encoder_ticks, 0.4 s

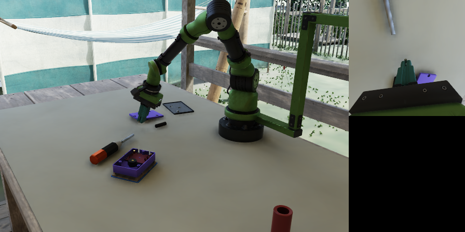R joints -26 38 -68 129 53 36 54, 305 -227 52, 17 -27 -95, 49 -82 31, 2. Camera 923 906 548, -53 -77 -35, -83 56 1
1758,2485,1273,3511,2646,2457,2663,2

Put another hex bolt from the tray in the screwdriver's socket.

1704,2566,1316,3480,2746,2438,2796,3
